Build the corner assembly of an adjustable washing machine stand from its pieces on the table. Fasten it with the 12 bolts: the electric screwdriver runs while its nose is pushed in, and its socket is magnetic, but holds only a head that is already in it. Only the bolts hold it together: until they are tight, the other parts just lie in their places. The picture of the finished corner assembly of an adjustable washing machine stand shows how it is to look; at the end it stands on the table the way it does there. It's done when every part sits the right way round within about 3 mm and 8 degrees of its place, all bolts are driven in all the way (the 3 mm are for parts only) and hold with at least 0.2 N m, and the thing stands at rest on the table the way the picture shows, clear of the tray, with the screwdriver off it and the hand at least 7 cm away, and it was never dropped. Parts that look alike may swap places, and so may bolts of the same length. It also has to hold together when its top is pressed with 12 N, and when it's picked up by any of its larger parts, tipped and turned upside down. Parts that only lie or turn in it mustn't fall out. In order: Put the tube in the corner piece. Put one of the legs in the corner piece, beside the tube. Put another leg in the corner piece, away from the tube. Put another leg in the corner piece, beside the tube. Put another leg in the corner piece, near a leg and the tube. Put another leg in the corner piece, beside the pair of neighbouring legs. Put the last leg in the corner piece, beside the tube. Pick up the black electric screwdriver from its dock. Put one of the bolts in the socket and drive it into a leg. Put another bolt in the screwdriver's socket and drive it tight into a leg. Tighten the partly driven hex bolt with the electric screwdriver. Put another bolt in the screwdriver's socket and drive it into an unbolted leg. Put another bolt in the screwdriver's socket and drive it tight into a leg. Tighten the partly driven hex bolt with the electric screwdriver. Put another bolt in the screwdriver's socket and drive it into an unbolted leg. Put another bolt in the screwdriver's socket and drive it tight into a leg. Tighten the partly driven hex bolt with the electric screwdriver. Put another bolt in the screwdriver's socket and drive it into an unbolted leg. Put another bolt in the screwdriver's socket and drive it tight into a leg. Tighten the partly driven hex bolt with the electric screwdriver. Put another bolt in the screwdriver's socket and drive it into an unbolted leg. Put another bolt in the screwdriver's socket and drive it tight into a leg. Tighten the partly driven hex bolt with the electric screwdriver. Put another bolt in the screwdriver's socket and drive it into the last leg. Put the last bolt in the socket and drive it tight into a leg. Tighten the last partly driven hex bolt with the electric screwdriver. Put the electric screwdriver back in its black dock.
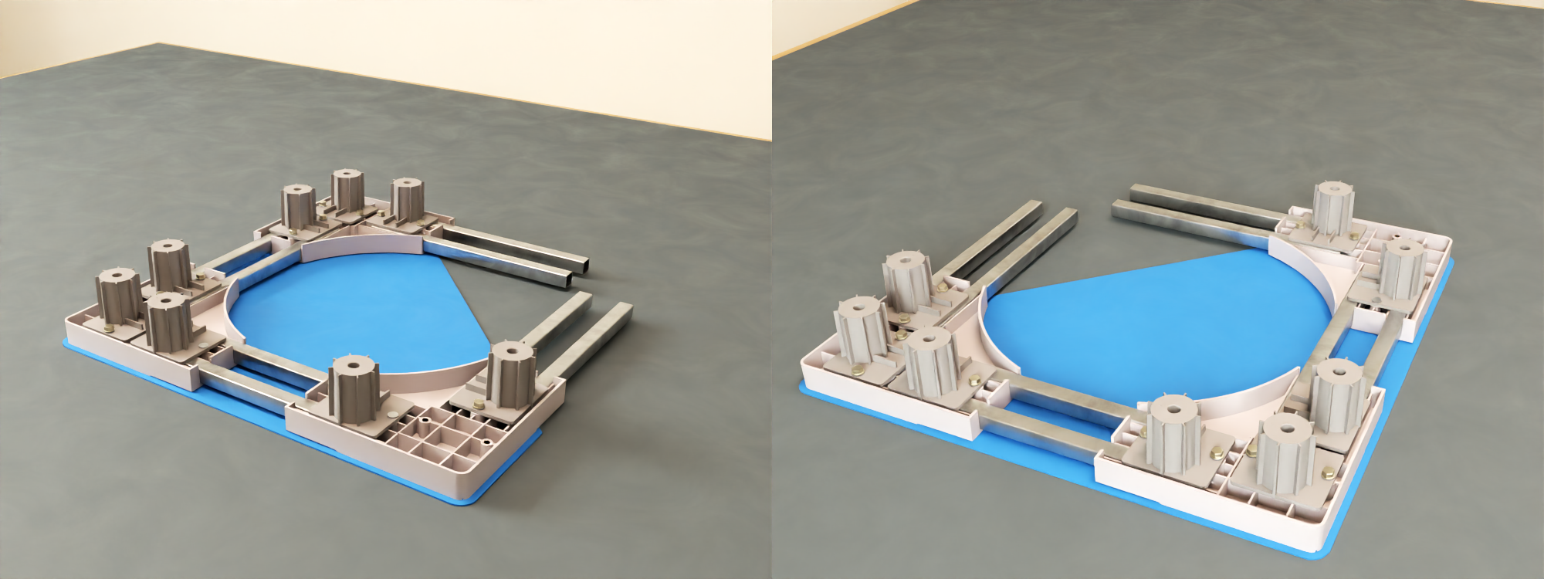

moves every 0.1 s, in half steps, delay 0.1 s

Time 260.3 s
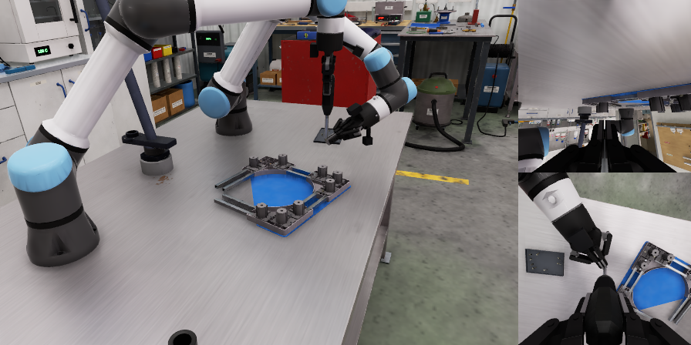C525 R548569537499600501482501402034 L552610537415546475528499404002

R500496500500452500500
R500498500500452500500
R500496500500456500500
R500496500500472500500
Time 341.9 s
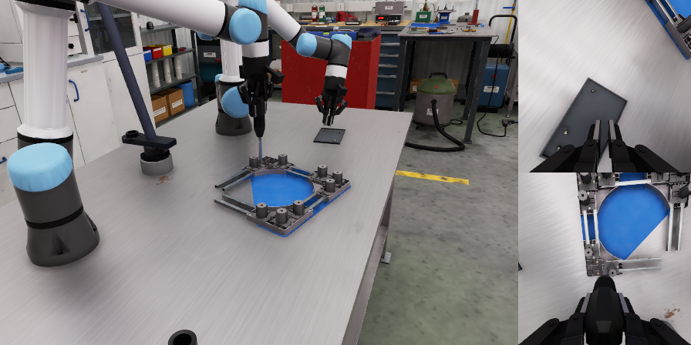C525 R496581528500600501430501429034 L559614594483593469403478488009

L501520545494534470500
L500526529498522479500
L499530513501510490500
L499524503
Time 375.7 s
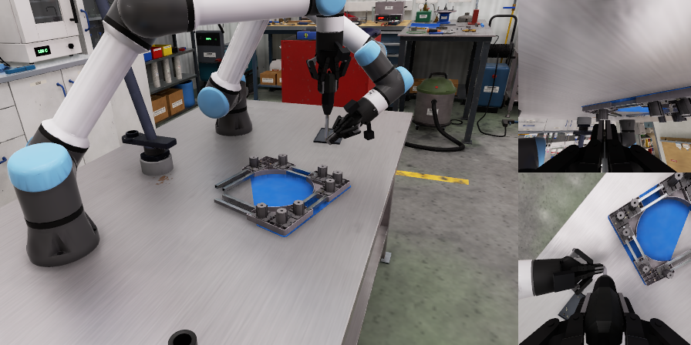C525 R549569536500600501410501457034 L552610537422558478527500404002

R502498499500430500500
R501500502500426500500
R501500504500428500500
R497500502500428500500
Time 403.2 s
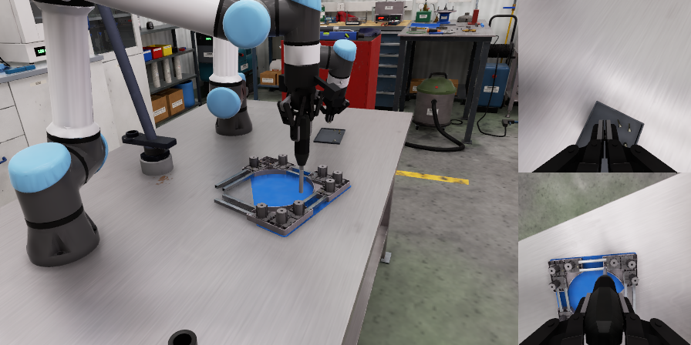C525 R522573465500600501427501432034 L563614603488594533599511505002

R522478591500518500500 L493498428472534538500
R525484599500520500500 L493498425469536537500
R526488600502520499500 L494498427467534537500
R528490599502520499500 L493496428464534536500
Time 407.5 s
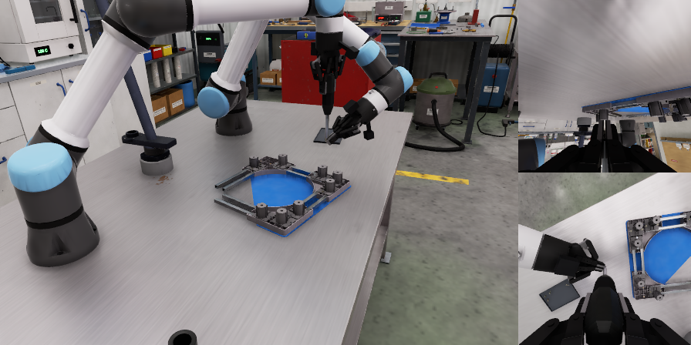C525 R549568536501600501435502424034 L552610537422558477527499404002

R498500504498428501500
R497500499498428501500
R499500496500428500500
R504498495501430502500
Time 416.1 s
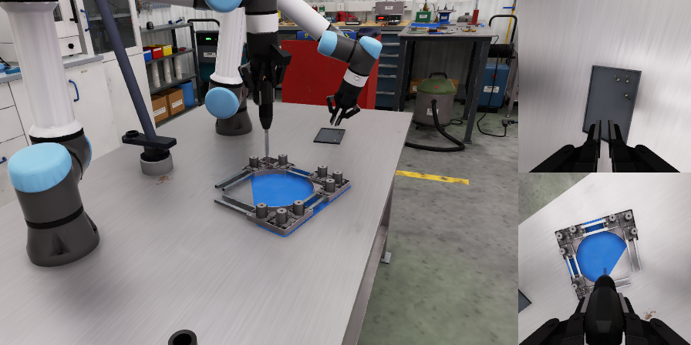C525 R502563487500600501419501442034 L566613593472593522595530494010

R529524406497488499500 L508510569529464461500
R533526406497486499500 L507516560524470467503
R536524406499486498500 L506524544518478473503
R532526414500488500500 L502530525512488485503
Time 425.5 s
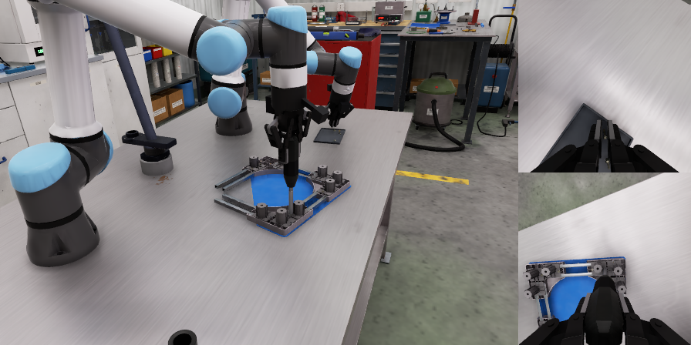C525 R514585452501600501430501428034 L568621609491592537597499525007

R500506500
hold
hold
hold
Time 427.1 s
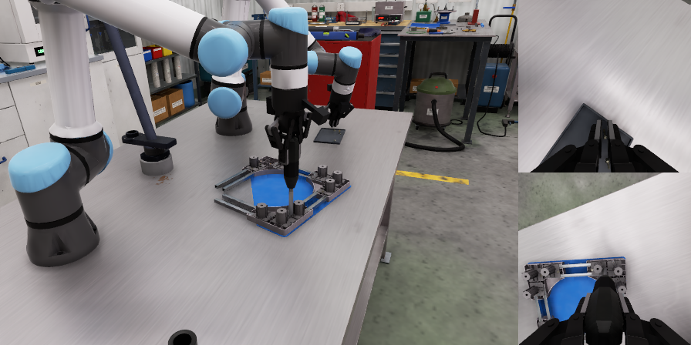C525 R514585452500600501430501428034 L568621609491592537597499525007

hold
R498506501
hold
R500506500
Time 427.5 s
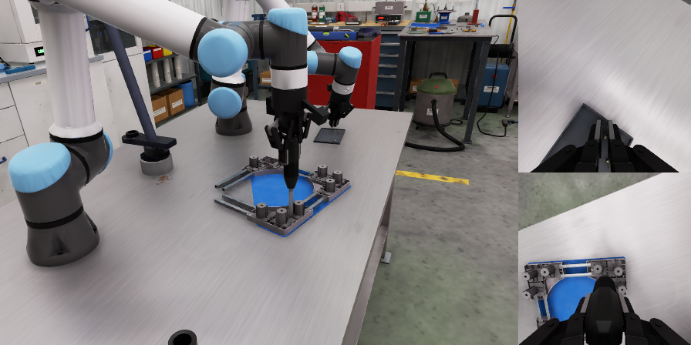C525 R514586452501600501430501428034 L568621609491592537597499525007

hold
hold
hold
hold
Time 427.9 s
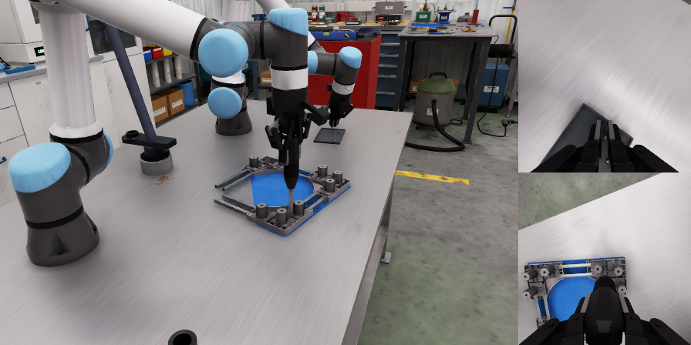C525 R514586452500600501430501428034 L568621609491592537597499525007

R498506501
hold
R500506500
hold
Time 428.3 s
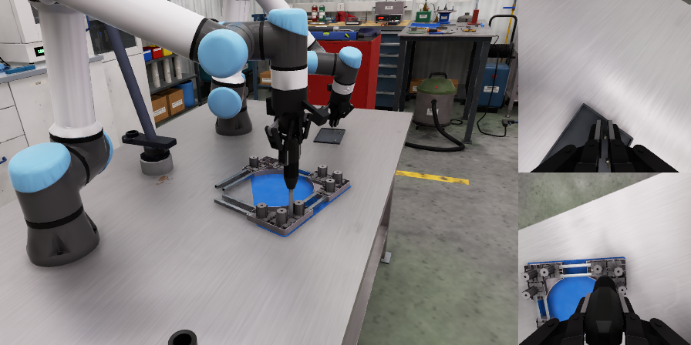C525 R514586452500600501430501428034 L568621609491592537597499525007

hold
hold
hold
hold
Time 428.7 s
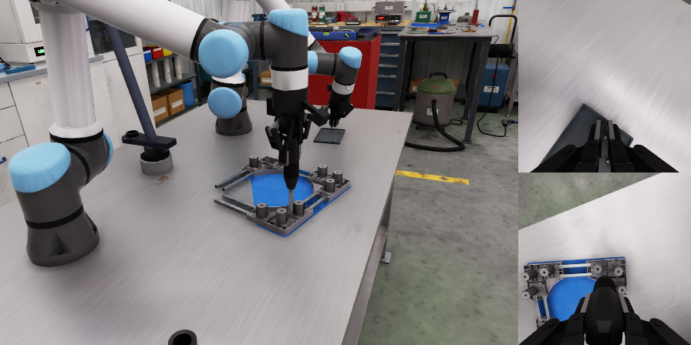C525 R514586452500600501431501428034 L568621609491592537597499525007

R499506498
hold
hold
hold
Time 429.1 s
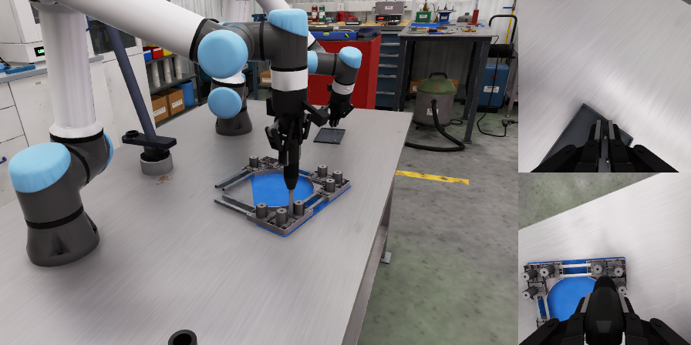C525 R514586452500600501430501428034 L568621609491592537597499525007

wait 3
R500504500
R498498501
R498496501
hold
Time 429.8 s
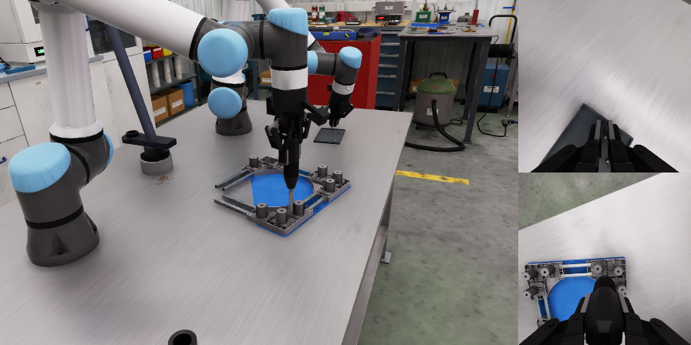C525 R514585452501600501430501428034 L568621609491592537597499525007

R500498500
hold
hold
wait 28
R498494501 L500502500
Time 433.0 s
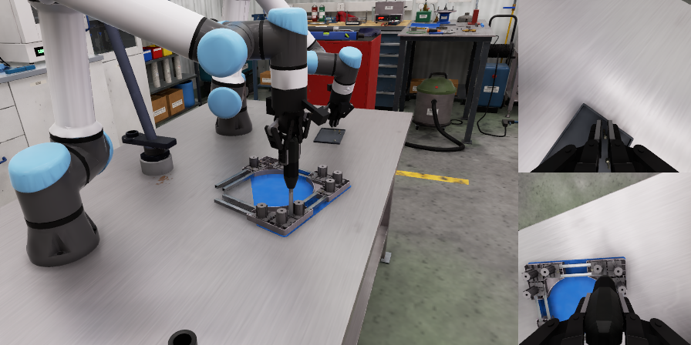C525 R514585452501600501430501428034 L568621609491592537597499525007

R498484501 L501510497
R497478509 L499514496
R494482528 L501514497
R501490540 L500512500
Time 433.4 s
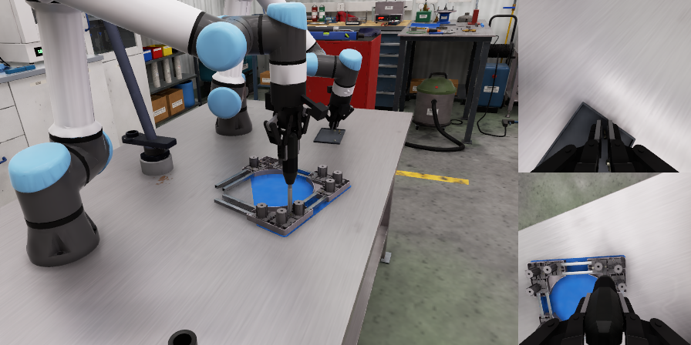C525 R514583453500600501430501428034 L568623609491592537597499525007

R517496537 L500510500
R532502522 L500506500
R534504504
R528502496
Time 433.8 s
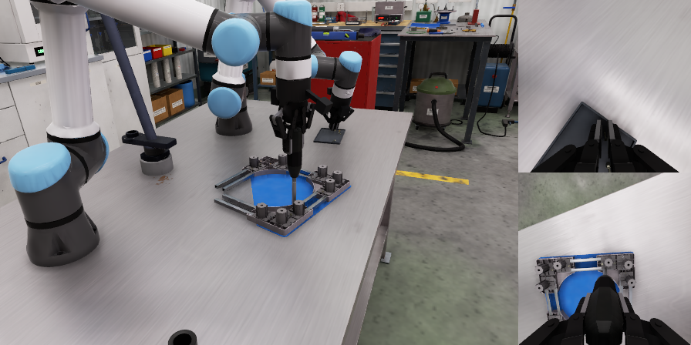C525 R518583460500600501430501428034 L568624609491592538597499525007

R516500494
L500506500
R500498500
hold
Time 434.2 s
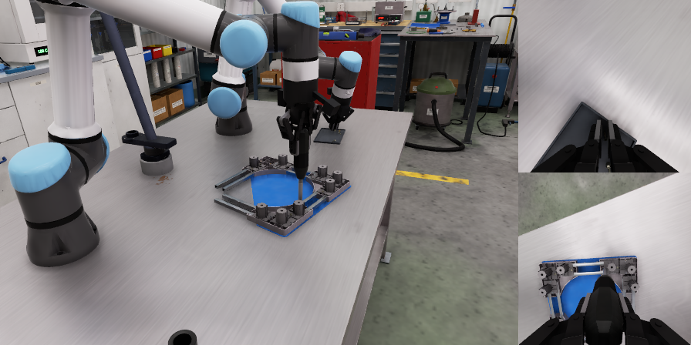C525 R521583459500600501430501428034 L568624609491592537597500525007

L500506500500500500495
hold
hold
hold
hold
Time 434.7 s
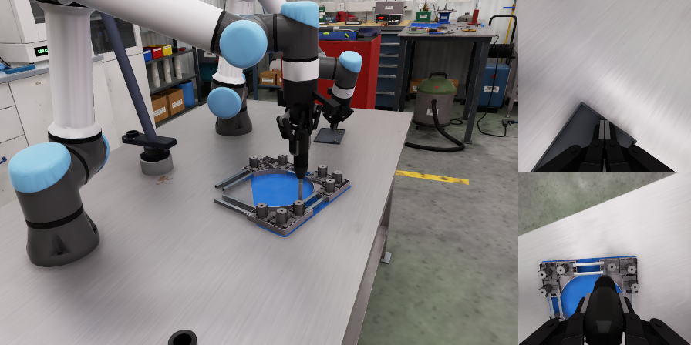C525 R521583459500600501430501428034 L568624609491592538597500525000

hold
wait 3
L500494500
L500482500
L500480500
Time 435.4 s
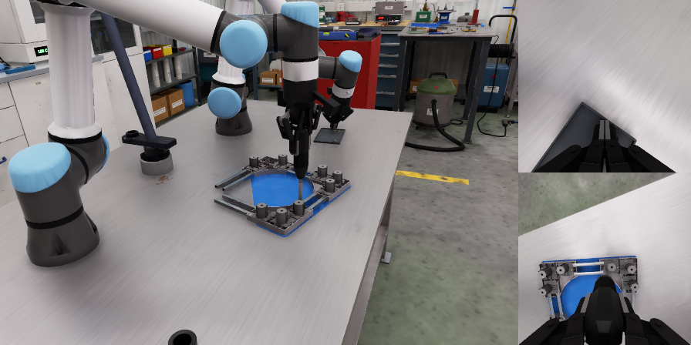C525 R521583459500600501430501428034 L568623609491592538597499525000

hold
L500502500
hold
hold
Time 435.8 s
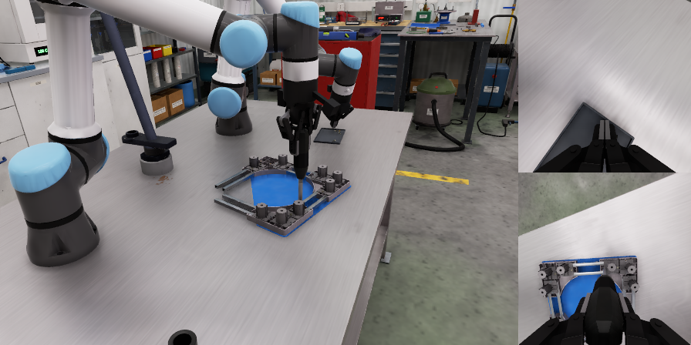C525 R521583459500600501430501428034 L568622609491592537597500525000

hold
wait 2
L500510500
L500520500
L500508500
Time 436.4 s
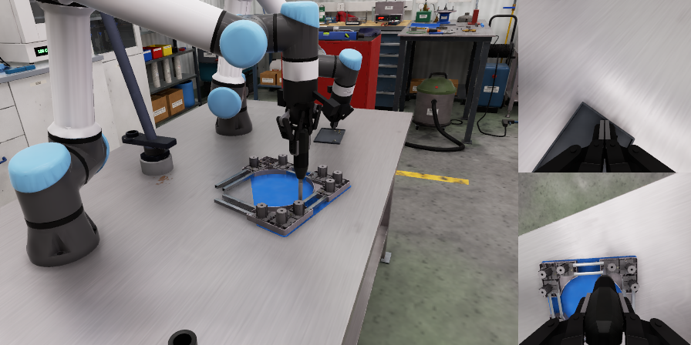C525 R521583459500600501430501428034 L568624609491592537597500525000

L500486500499500498500
L500482500
R498496501 L500492500
hold
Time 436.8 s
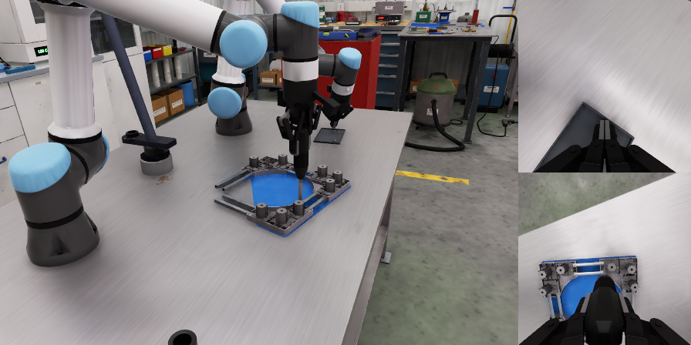C525 R521583459500600501430501428034 L568621609491593537597499525000

R500498500
hold
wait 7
R500500500
R500504500
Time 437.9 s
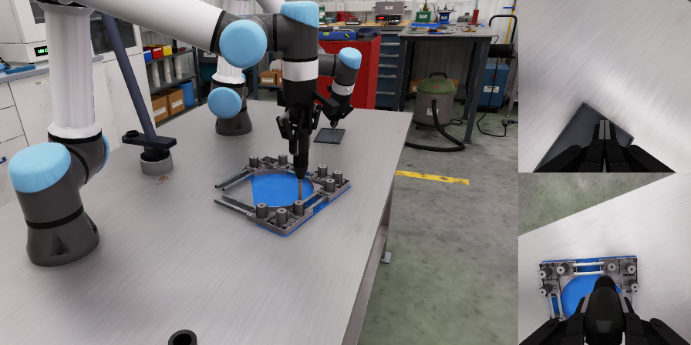C525 R521583459500600501430501428034 L568621609491592537597499525000

R500504500500488500500
R500502500500460500500
R499500498500438500500
R499500498500430500500
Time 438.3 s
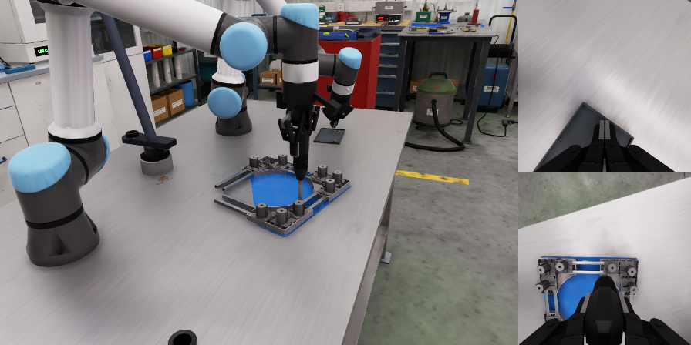C525 R521584459500600501441501419034 L568621609491592537597499525000

R502500499500430500500
R503500501500428500500
R501500502500428500500
R497498502500426500500
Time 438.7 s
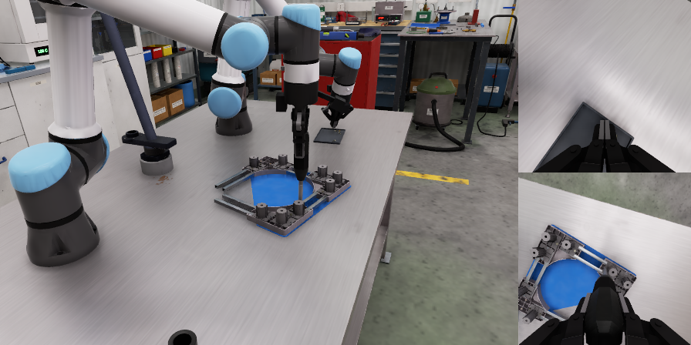C525 R521584459499600501498501400034 L568621609491592537597499525000

R496498501500428500500
R497498495500430500500
R501500494501438502500
R504500499501458502500
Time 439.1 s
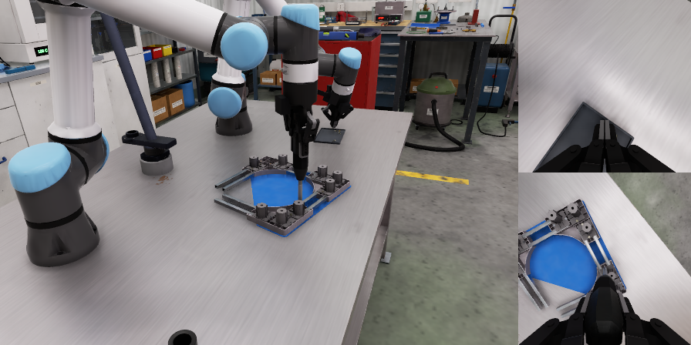C525 R520584459500600501550501413034 L568621609491592537597499525000

R503500505498490501500
R496500505498536501500
R494500502500570500500
R498502497503582501500
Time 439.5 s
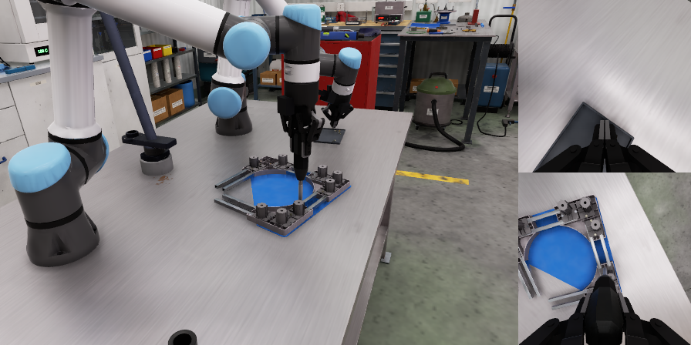C525 R521584459499600500550500413034 L568621609491592537597499525000

R502500496501582502500
R502498499501578502500
R501500502500578500500
R499500503498578501500
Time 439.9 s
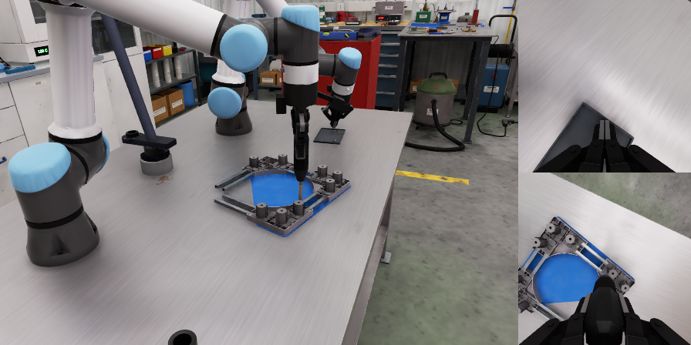C525 R520585459500600502484502401034 L568621609491592537597499525000

R500500500498576501500
R500498500500568500500
R499498498500552500500
R500498500498526501500
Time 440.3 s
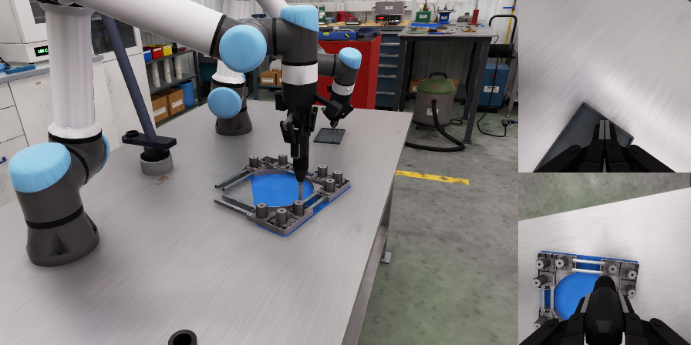C525 R520585459501600501435502424034 L568621609491592537597499525000

hold
hold
R499498498500500500500
hold
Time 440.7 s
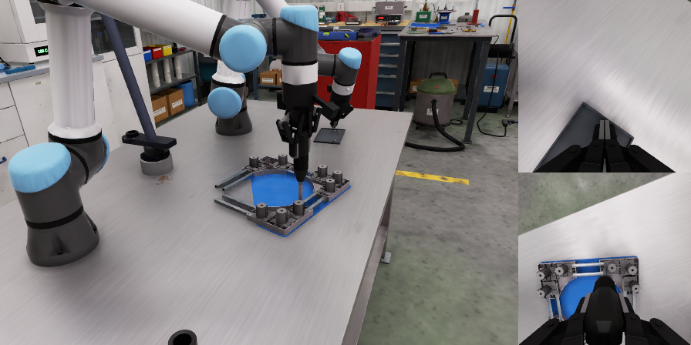C525 R521585459501600501430501429034 L568621609491592537597499525000

R500498500
R500498500498500501500
hold
hold
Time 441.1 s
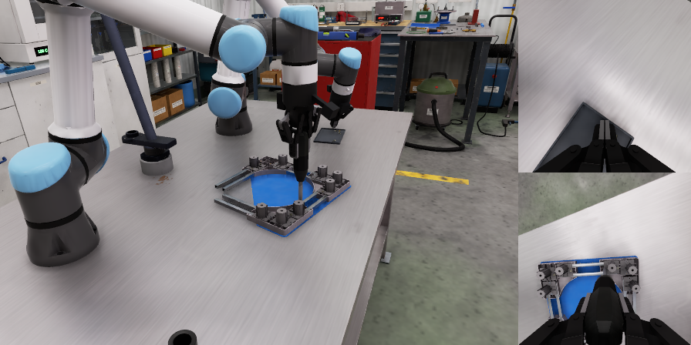C525 R520585459501600501430502429034 L568621609491592537597499525000

hold
hold
hold
R500502500
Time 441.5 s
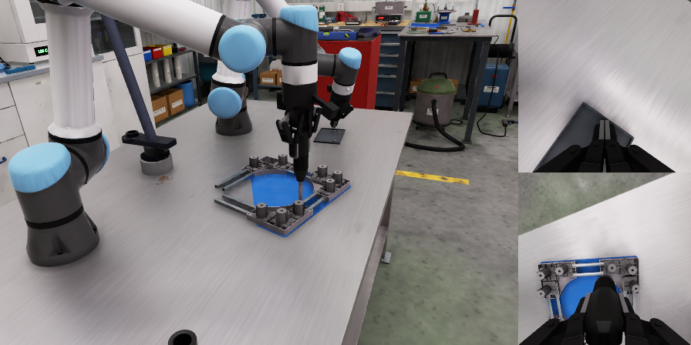C525 R520585459501600502430502429034 L568621609491592537597499525000

R498504501
R498506501
R497508499
R497510499
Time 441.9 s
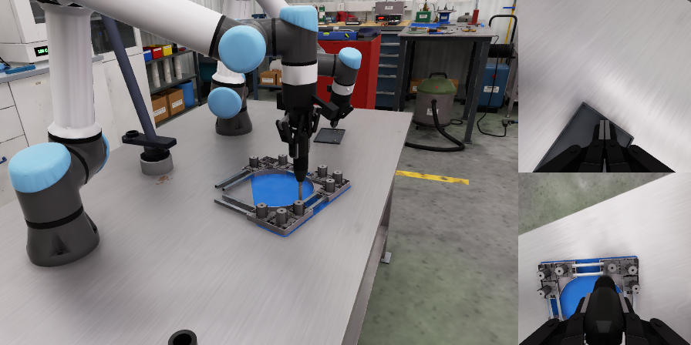C525 R520585459501600501430502429034 L568621609491592537597499525000

R498508501
hold
hold
hold
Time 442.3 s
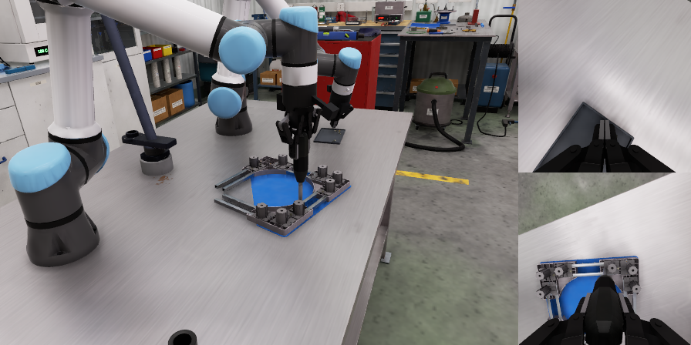C525 R520586459501600501430501429034 L568621609491592537597499525000

R500508500
hold
hold
hold
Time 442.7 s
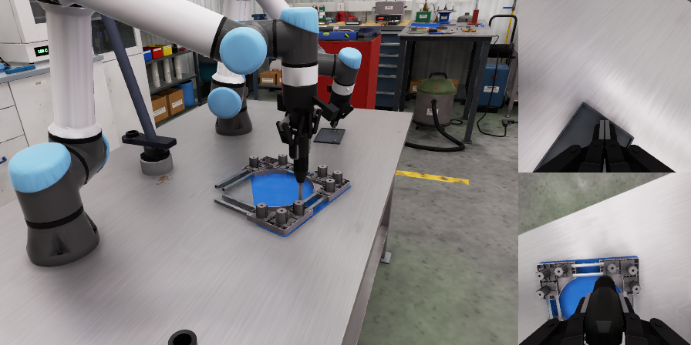C525 R521586459501600501430501429034 L568621609491592537597499525000

R499506498
hold
R497506499
R498508501
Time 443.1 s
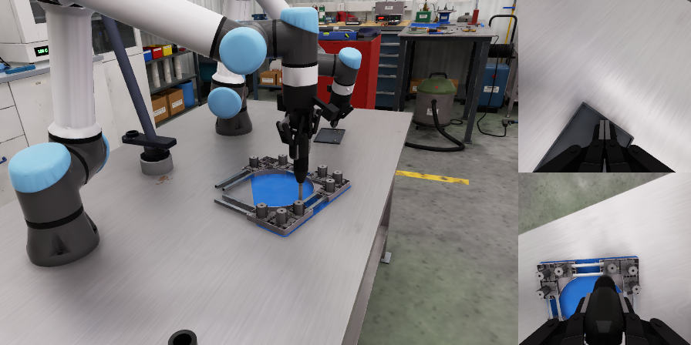C525 R521586459501600502430502429034 L568621609491592537597499525000

hold
hold
hold
hold
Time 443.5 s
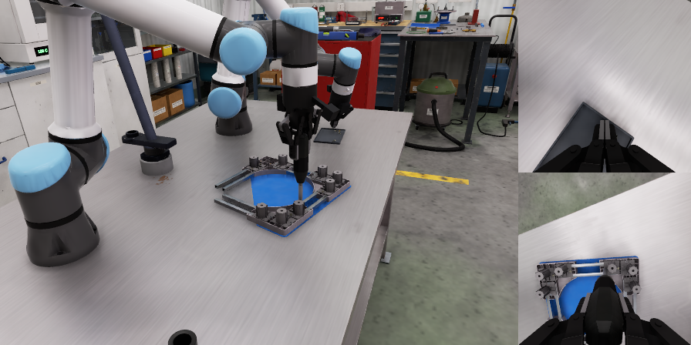C525 R521586459501600501430501429034 L568621609491592537597499525000

hold
hold
hold
hold
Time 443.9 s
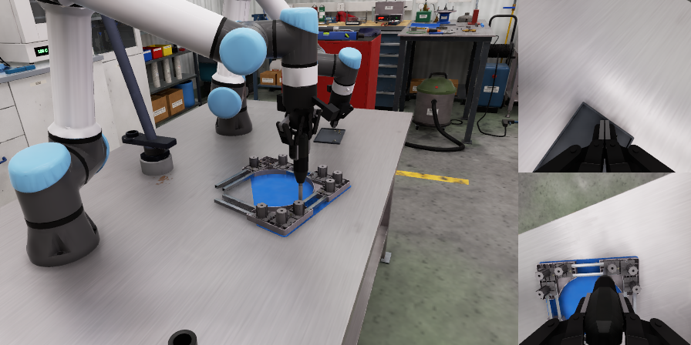C525 R521586459501600501430501429034 L568621609491592537597499525000

R498508501
hold
hold
hold
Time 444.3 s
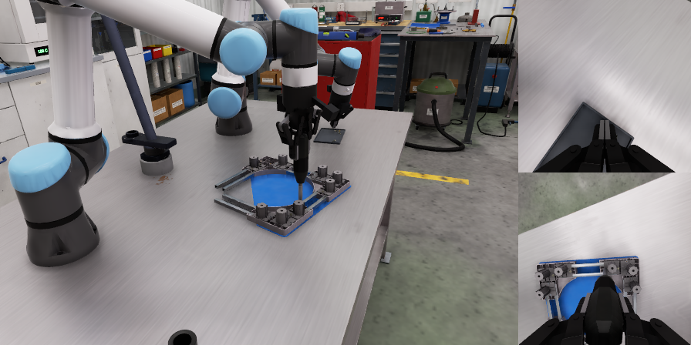C525 R521586459501600501430501429034 L568621609491592537597499525000

hold
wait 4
R499502498
R499498498
R500498500
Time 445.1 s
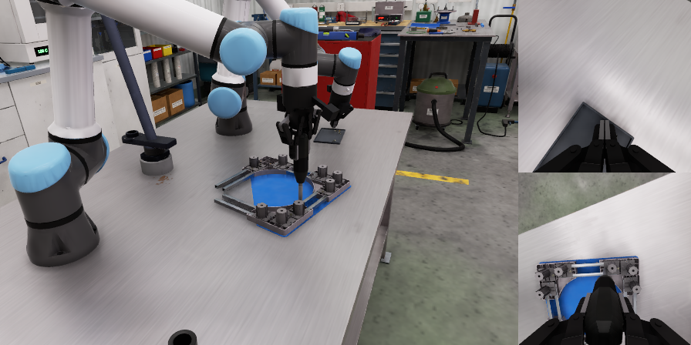C525 R521586459501600501430501429034 L568621609491592537597499525000

hold
hold
hold
hold
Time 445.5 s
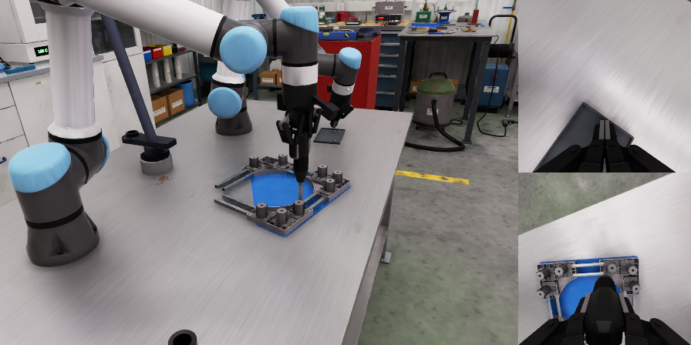C525 R521585459501600501430501429034 L568621609491592537597499525000

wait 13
L500498500500500500509
L500492500
L500490500
hold
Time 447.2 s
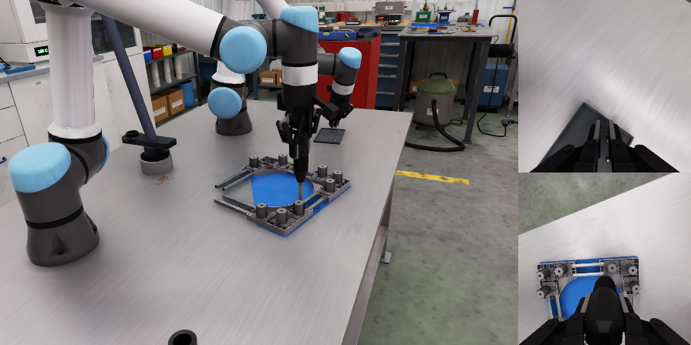C525 R521585459501600501430501429034 L568621609491592537597499525008

hold
hold
hold
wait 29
L502502499500490500500
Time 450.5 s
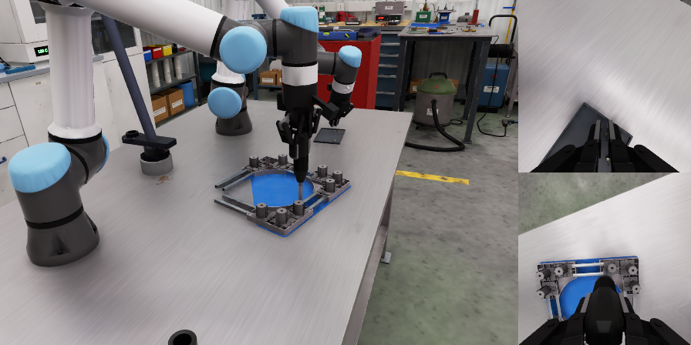C525 R521585459501600501430501429034 L568620609491592537597499525008

L503502498500478500500
L504504495500472500500
L503504493500472500500
L501508494500478500500
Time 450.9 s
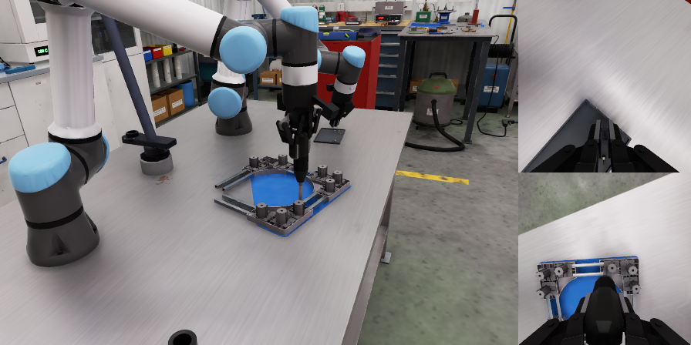C525 R521585459501600501430501429034 L569621608486592535592499540008

L502510499500484500500
L500512500
L502512499
L501510497
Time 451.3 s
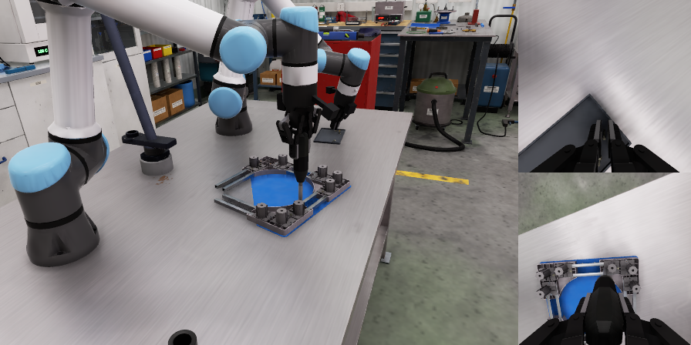C525 R521585459501600501430501429034 L569623608482592534587499549008

L499508498
L500506500
hold
hold
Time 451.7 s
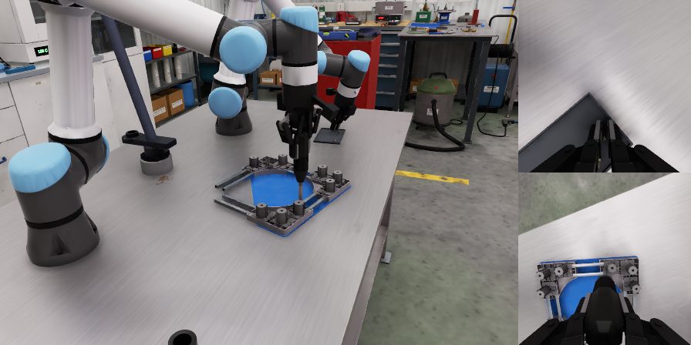C525 R521585459501600501430501429034 L569624607482592534587499549008

L500504500500500500495
hold
hold
hold
hold
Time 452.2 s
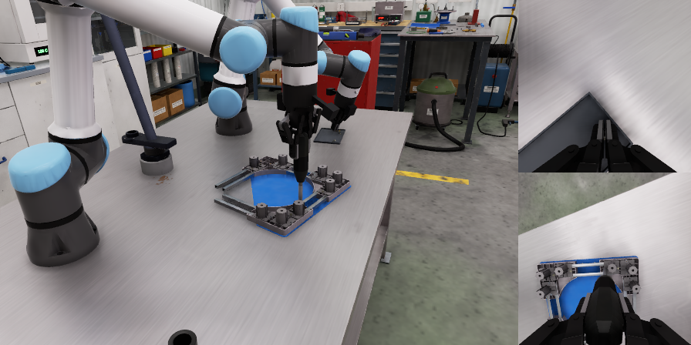C525 R521585459501600501430501429034 L569624607482592534587499549002

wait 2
L498492501
L500480500
L500482500
L500492500
